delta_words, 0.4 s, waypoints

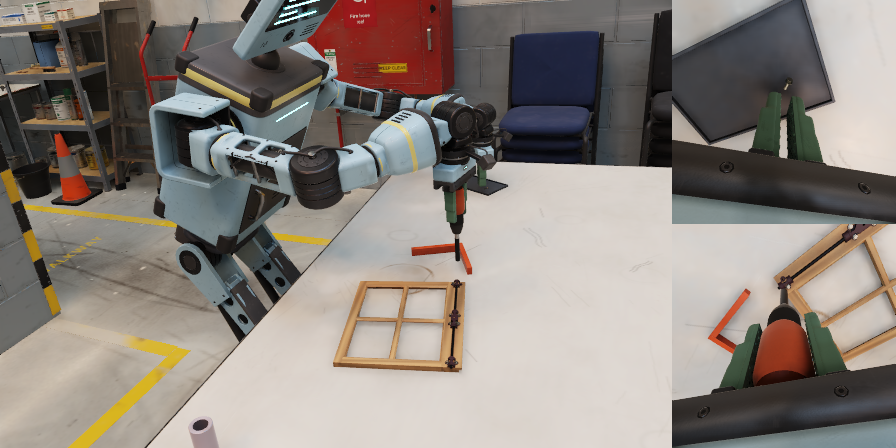R 200 560 1206, 0 100 0, -59 0 -81, 38. L 376 724 1770, -1 100 0, 2 0 -100, 8. Base. Camera 755, -5 42 91, 99 11 0

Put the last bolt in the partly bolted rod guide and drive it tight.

R up 1 close 38 L right 2 down 3 away 1 cw 1 tipleft 3 open 1 B500500500
